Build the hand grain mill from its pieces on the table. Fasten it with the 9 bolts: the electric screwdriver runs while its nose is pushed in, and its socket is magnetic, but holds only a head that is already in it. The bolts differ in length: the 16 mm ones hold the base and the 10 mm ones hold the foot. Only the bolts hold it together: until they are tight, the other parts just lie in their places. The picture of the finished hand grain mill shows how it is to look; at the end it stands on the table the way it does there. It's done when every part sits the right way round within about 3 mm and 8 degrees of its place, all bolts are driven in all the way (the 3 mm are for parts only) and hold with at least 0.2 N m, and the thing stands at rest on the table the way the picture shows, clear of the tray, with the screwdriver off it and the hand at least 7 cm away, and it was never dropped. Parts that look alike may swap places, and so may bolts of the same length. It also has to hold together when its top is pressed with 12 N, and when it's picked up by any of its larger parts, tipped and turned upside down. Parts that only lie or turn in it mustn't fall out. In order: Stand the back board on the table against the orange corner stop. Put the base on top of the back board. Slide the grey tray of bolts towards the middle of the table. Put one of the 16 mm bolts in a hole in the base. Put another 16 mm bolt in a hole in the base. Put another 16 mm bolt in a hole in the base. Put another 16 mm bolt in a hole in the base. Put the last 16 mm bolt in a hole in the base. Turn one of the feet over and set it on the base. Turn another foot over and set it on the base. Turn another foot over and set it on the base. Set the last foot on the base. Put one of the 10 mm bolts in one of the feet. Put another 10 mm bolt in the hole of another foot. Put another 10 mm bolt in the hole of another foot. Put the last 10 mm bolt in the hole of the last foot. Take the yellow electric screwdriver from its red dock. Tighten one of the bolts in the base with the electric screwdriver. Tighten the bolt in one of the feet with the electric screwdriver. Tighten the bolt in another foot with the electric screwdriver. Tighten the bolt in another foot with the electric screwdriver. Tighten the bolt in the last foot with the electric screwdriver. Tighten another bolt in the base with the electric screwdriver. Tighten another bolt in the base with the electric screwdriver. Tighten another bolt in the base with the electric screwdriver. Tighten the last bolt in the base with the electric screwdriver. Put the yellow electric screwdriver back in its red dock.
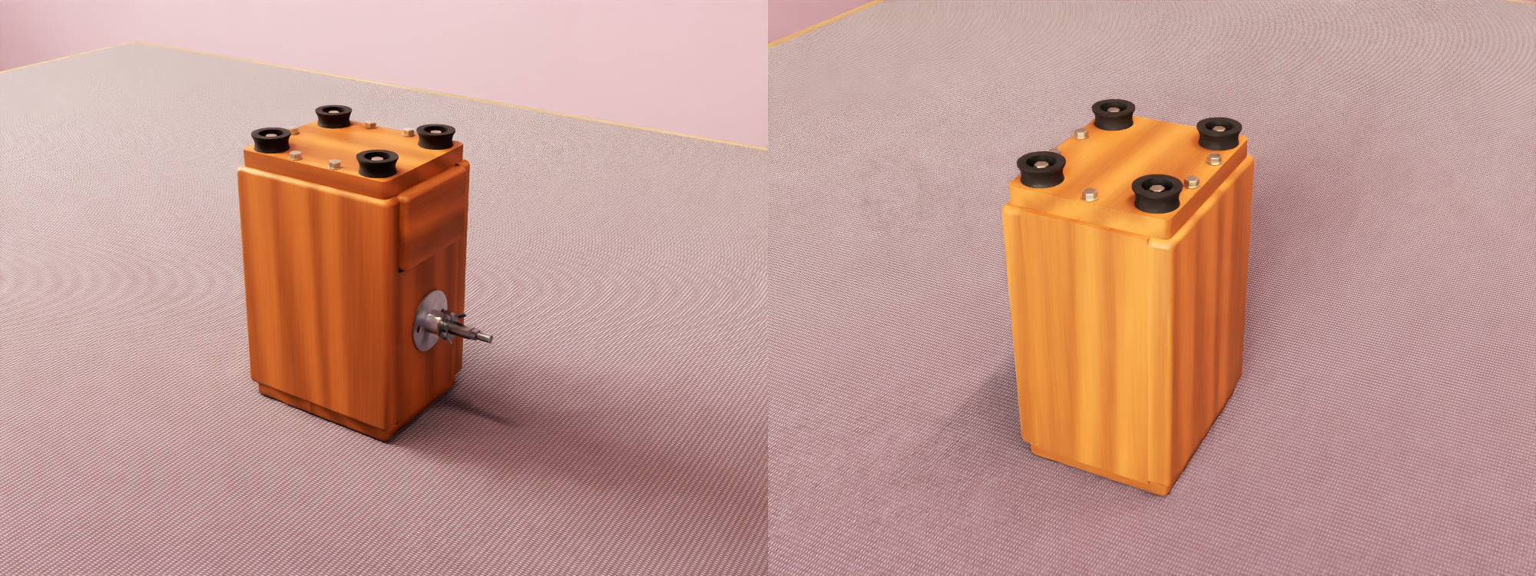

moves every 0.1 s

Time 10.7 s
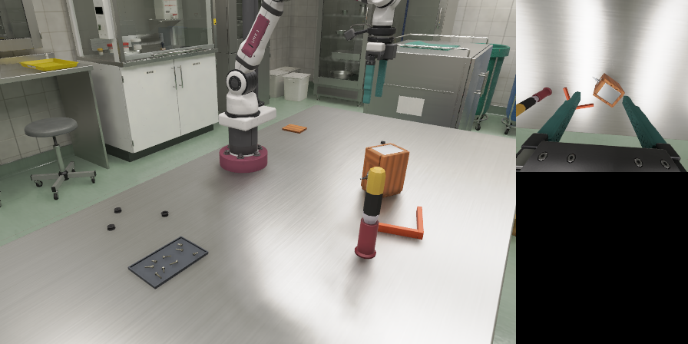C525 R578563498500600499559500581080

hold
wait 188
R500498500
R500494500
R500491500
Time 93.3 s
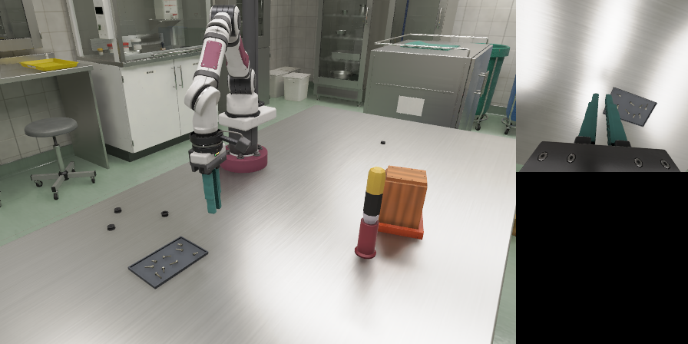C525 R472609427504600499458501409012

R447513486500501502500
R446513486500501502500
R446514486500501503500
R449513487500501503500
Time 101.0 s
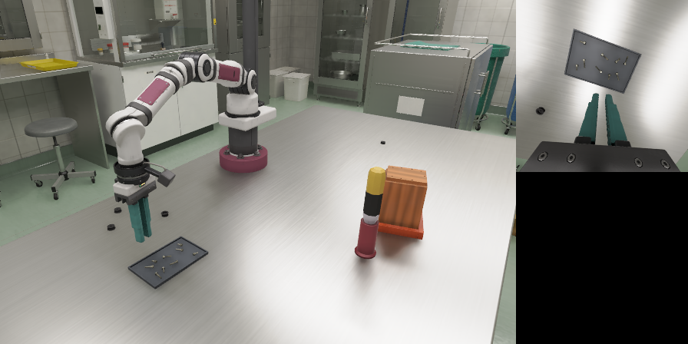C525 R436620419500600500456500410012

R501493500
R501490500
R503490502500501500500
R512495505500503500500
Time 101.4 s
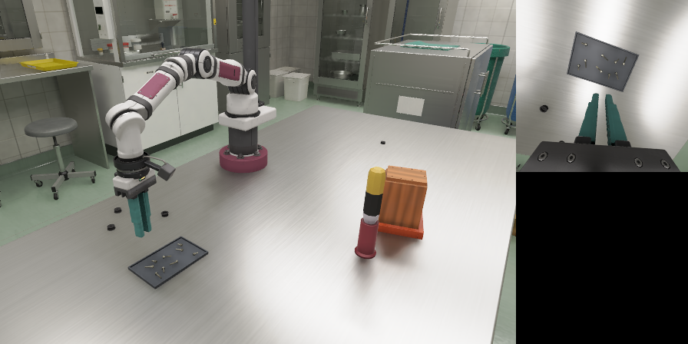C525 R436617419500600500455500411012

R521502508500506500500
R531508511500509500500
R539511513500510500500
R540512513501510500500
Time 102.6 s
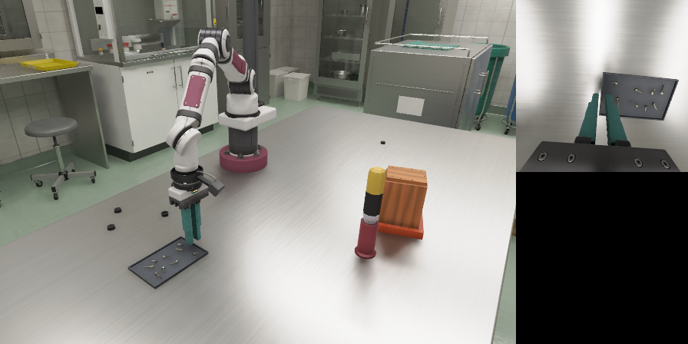C525 R461629427500600500436500423012

hold
hold
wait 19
R500502500
R500504501
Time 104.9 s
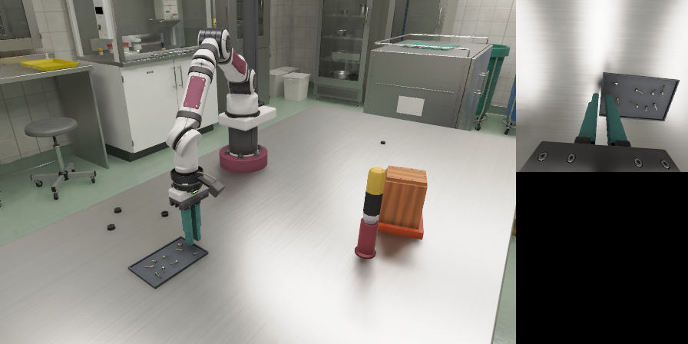C525 R461629427500600500436500423012

R500505501
R500504500
R500504500
R500503500
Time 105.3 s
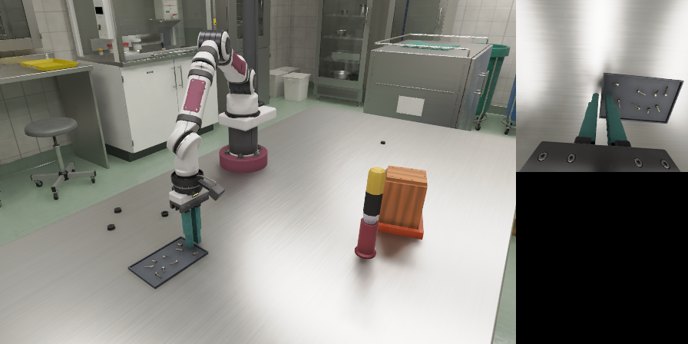C525 R461631428500600500436500423012

hold
R500500500500500500488
hold
hold
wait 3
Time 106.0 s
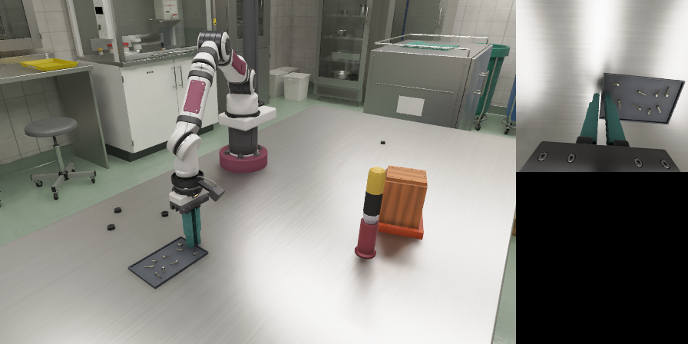C525 R461632428500600500436500423002

hold
hold
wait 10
R501500501
R502500502
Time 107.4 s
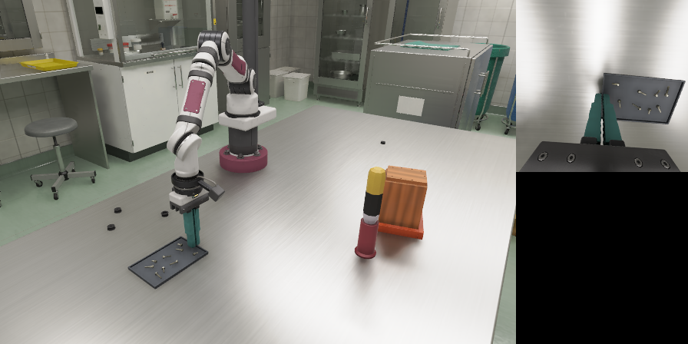C525 R461632428500600500436500423003

R504500504
R505500506
R507500509
R508500511501501500500
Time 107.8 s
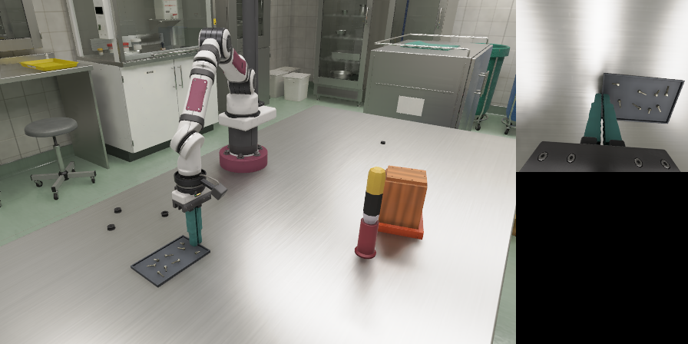C525 R463632429499600499436499423003

R510500512
R510500512
R509500512
R509500512
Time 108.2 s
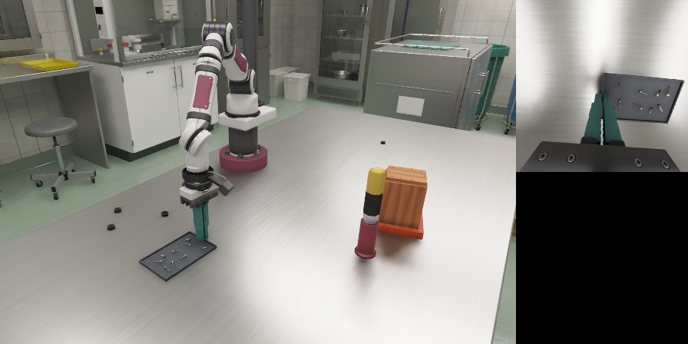C525 R466632433499600499436499423003

R510500512
R511500512
R510500511
R509500511
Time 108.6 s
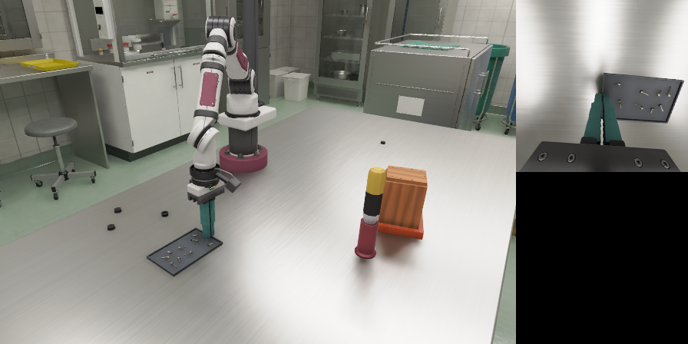C525 R469632437499600499436498423003

R508500510
R506500508
R504500505
hold
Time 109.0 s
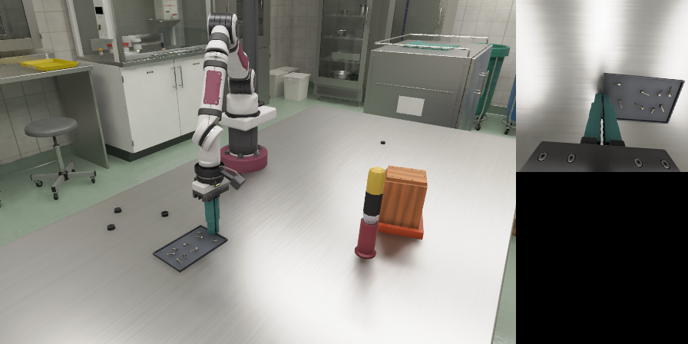C525 R472632440499600500436499423003

R502500502
hold
hold
hold
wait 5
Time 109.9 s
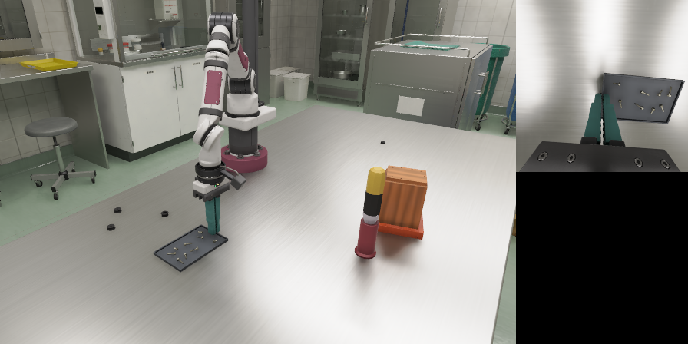C525 R472632440499600500436499423003

hold
R500500501
R499500500501499499514
R499500500500499499509
R499500500500500500500
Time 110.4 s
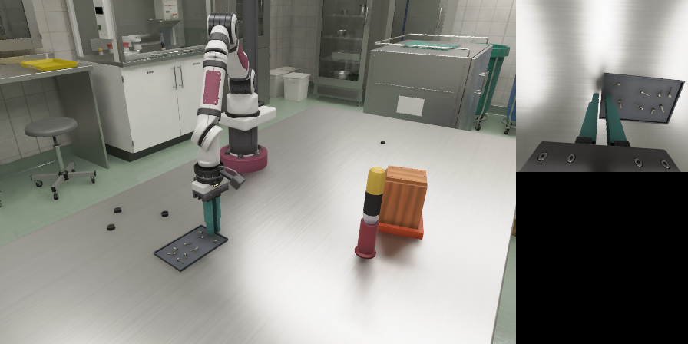C525 R472632440500600500436500423012

hold
hold
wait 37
R500498500
R500495500
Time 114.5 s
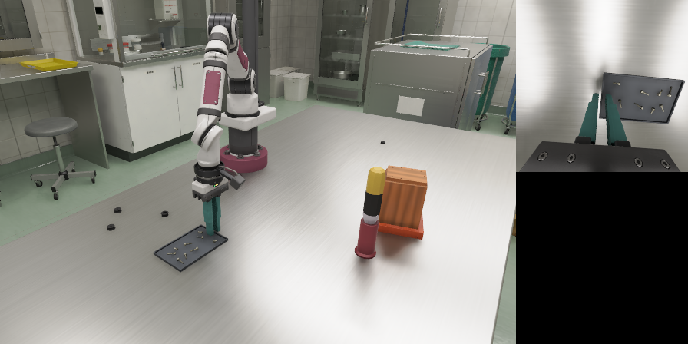C525 R472631440500600500436500423012

R499491499
R498489498500499500500
R497490497501494501500
R495492494501488502500
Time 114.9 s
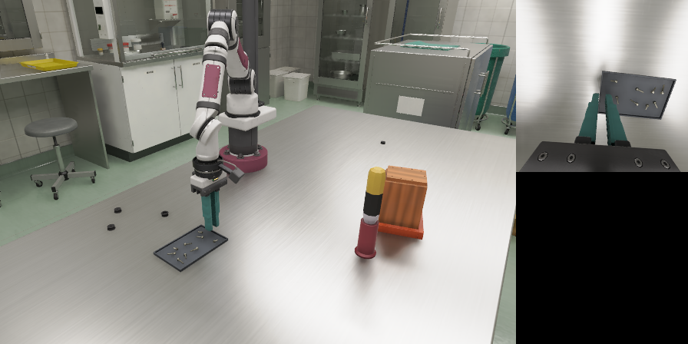C525 R471627440499600501439500421012

R493494490502484503500
R491496487502480503500
R491499488502482503500
R494503491501487503500
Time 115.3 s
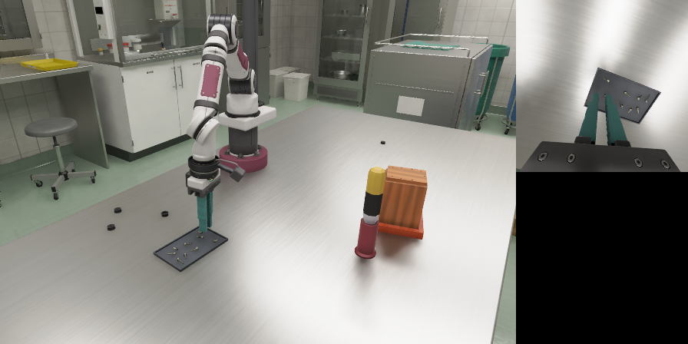C525 R467625435495600503462501408012

R497507495500493502500
R498508498
R499508500
R500506501
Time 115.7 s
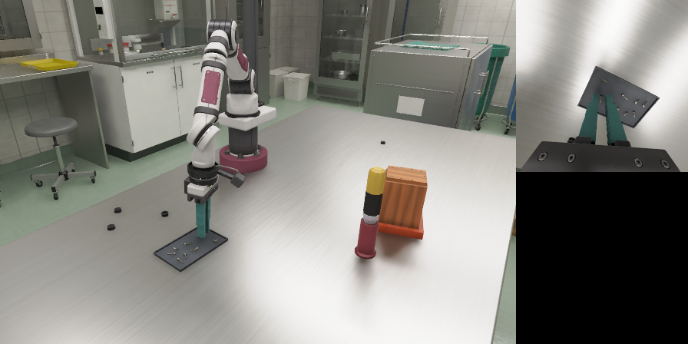C525 R467628433493600503468500405012

R500503500
hold
hold
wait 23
R500501500
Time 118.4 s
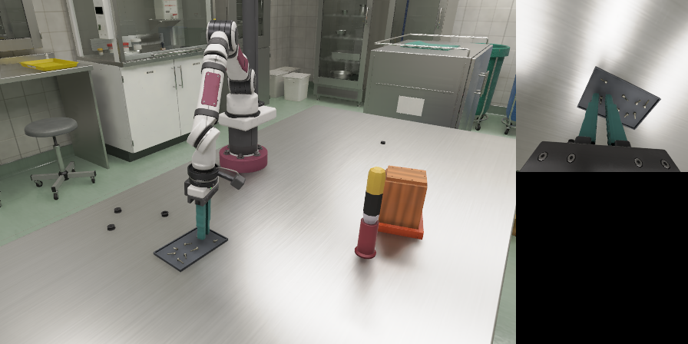C525 R467629434493600503467500405012

R500503501
R500504501
R500504501
R500504500
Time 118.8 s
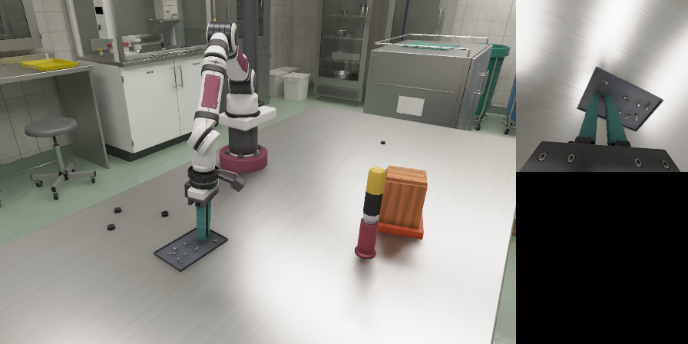C525 R467631434493600503467500405012

R500503500
R500502500
hold
R500500500500499500488
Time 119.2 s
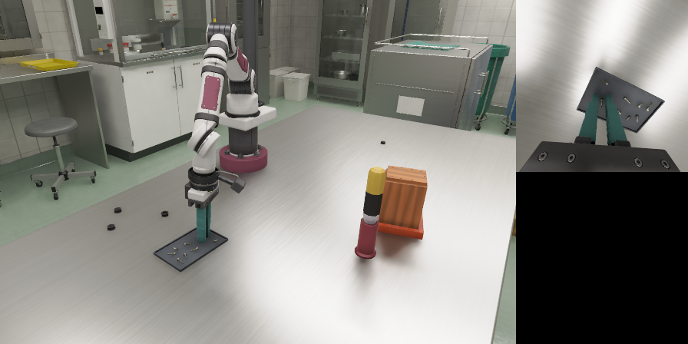C525 R467632434493600503468500405012

hold
hold
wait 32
R500499500
R500496500
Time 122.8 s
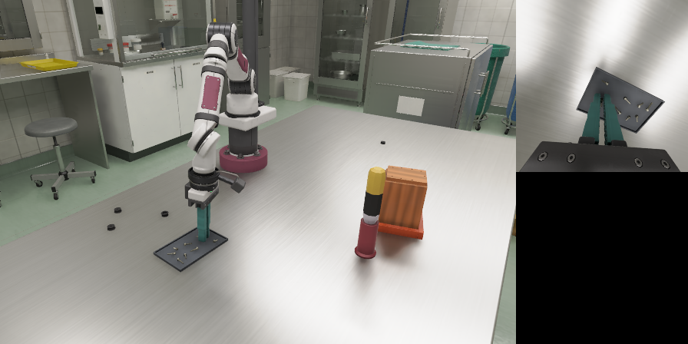C525 R467632434493600503468500405006

R501493500
R503491500500500499500
R508489500499500497500
R516489501499499495500
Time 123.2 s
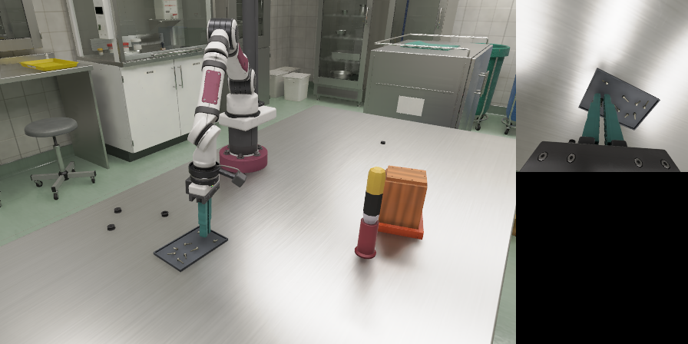C525 R468628434495600501468500405006

R526487502498498492500
R536482503496497488500
R544479505496497485500
R550477507496496483500
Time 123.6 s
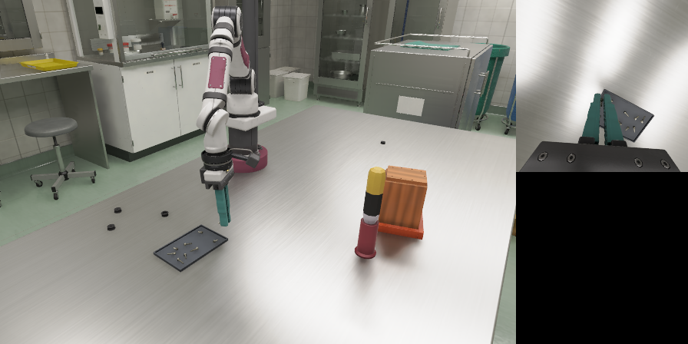C525 R483620435510599496472499404006

R554476507496496482500
R555476507496496482500
R555476506497495482500
R554476506497495482500
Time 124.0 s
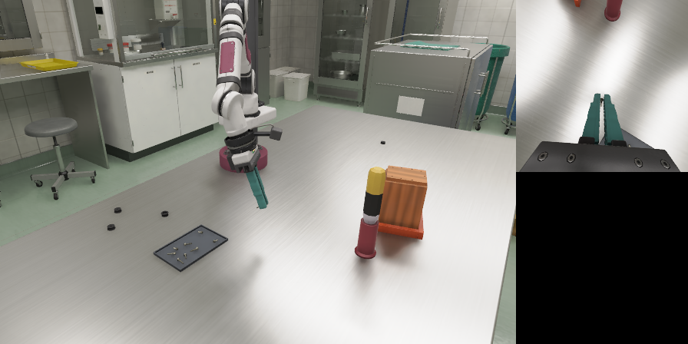C525 R503611438531595492477499403006

R554477506497496481500
R555478506497496481500
R556477504497496482500
R555477504497496482500
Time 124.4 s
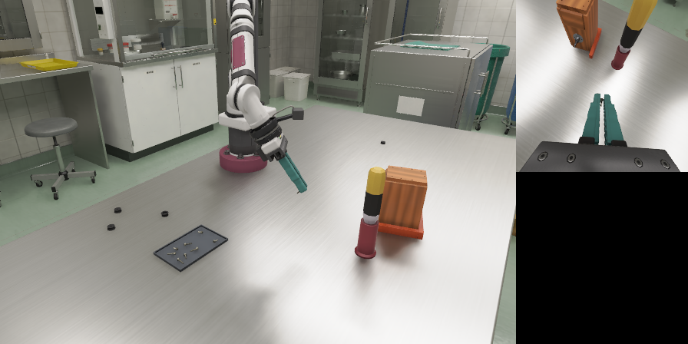C525 R530600440556582491484500401006

R554477505497495481500
R554478507497495481500
R555479506498496481500
R556481504498496481500
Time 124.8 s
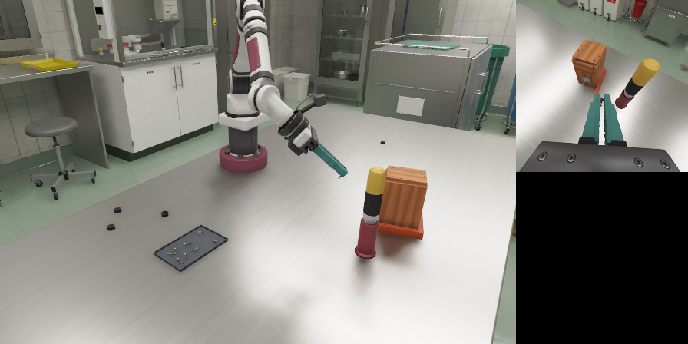C525 R554591443576564492491499400006

R557483503498496481500
R558486503499496481500
R558490503499496481500
R557494503499496482500
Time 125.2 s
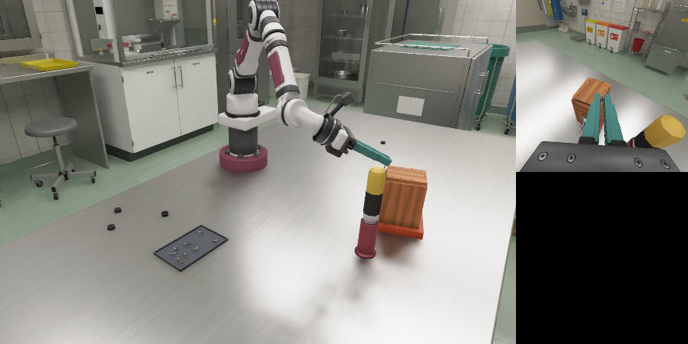C525 R579585444591542497497500400006

R551498502499497484500
R544500502500498486500
R533503503500499489500
R520506502500499493500
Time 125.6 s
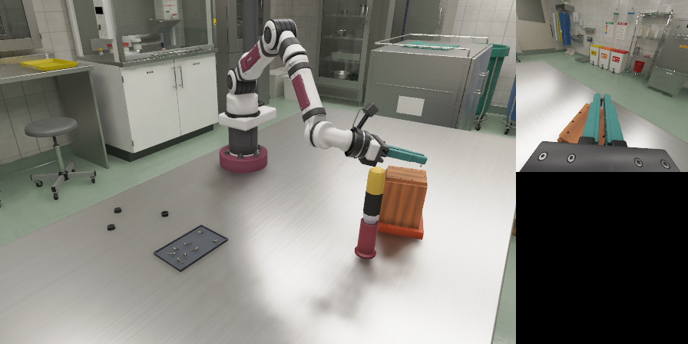C525 R598584445597523501501499400006

R510509501
R503510501500500499500
R500509501
R500507500
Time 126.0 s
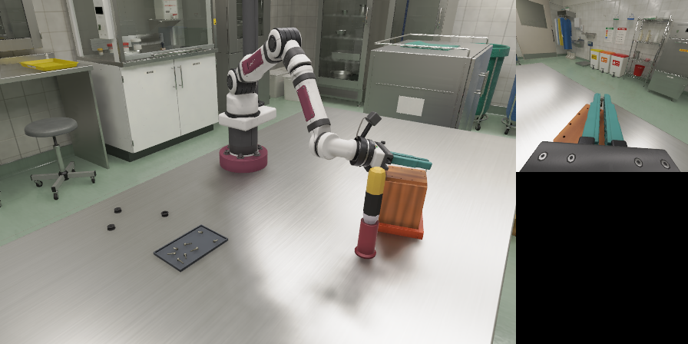C525 R601588446598521502502499400006

R500505500
hold
hold
hold
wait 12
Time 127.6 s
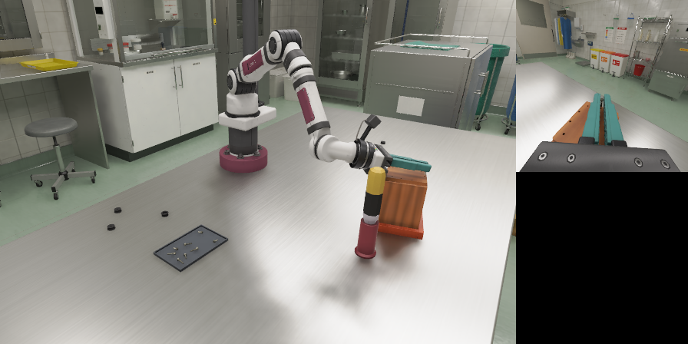C525 R601589446598521502502499400006

R500502500
R500503500
R500504500500500501500
R500504500
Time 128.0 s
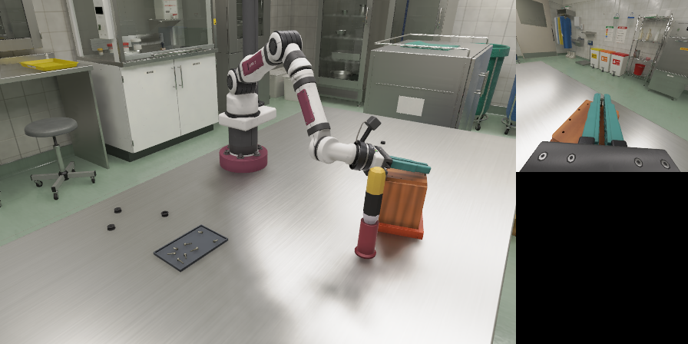C525 R601591446598521502502499400006

R500503500
R500503500
R500503500
R500503500
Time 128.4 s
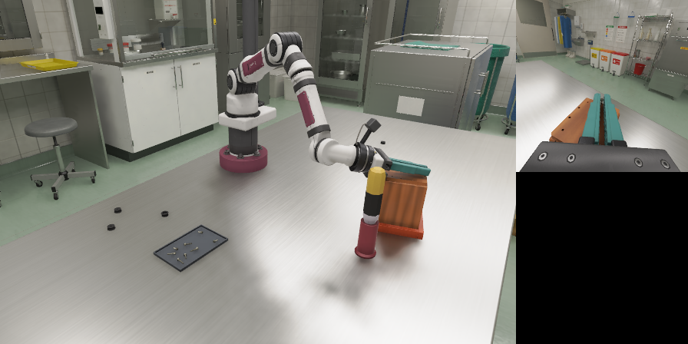C525 R601592446598522502502499400006

R500503500
R500502500
hold
R500500500500500500514
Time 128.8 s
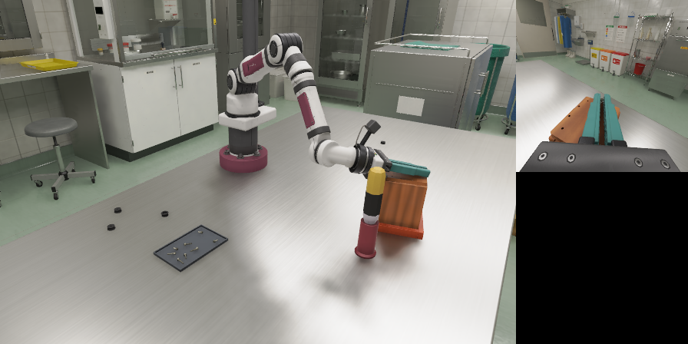C525 R601593446598522502502499400006

R500500500500500500505
hold
hold
hold
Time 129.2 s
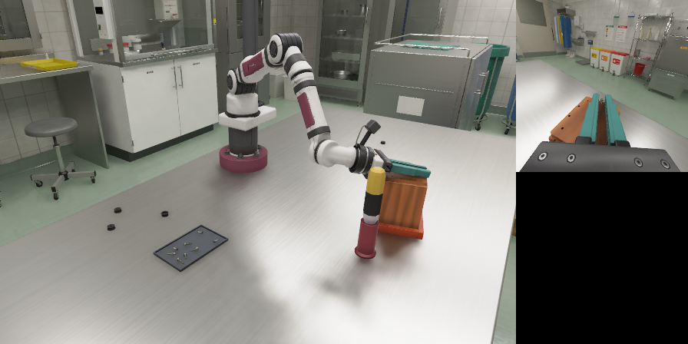C525 R601593446598522502502499400011

hold
hold
hold
hold
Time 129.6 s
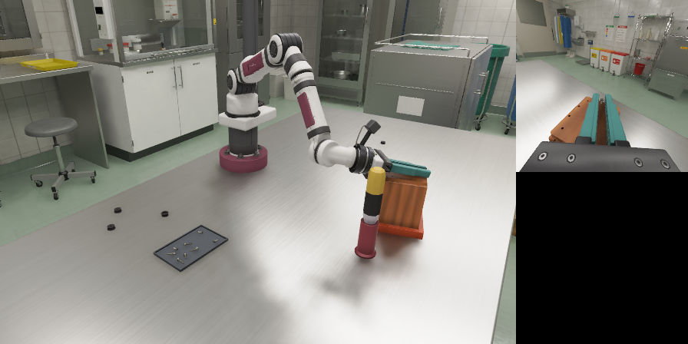C525 R601593446598522502502499400011

hold
hold
hold
hold
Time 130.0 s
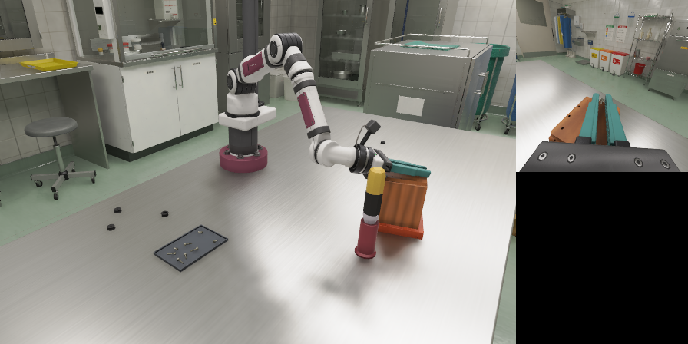C525 R601593446598522502502499400011

hold
hold
hold
hold
